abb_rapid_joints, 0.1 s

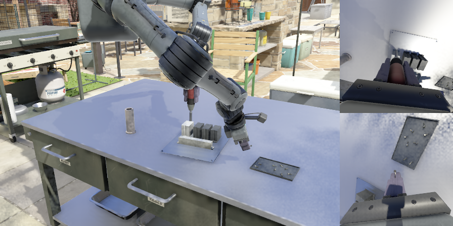R joints 52 49 -96 102 -25 -26 -57, 451 -152 75, 36 35 -87, 1 -93 -37, 2. L joints 80 36 -116 128 -66 -24 63, 273 141 157, -3 -5 -100, 91 -42 0, 35. Torso joints 522. Base. Camera 212 -1180 601, -2 93 -36, 100 1 -3
T_ROB_R: MoveAbsJ [52.3,49.4,-95.8,102.2,-24.8,-26.5,-57.4], vmax, fine, tool0;
T_ROB_R: g_MoveTo 1.6;
T_ROB_L: MoveAbsJ [79.9,35.8,-115.8,128.1,-65.6,-24.0,63.3], vmax, fine, tool0;
T_ROB_L: g_MoveTo 35.1;
Set_torso [522.4];
Set_base [0.0,0.0,0.0];

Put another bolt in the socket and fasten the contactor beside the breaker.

T_ROB_R: MoveAbsJ [47.1,55.6,-100.3,106.9,-3.1,-24.2,-79.4], vmax, fine, tool0;
T_ROB_R: g_MoveTo 0.0;
T_ROB_L: MoveAbsJ [79.7,35.4,-116.1,127.9,-65.8,-24.8,63.7], vmax, fine, tool0;
T_ROB_L: g_MoveTo 10.1;
Set_base [0.0,0.1,0.0];
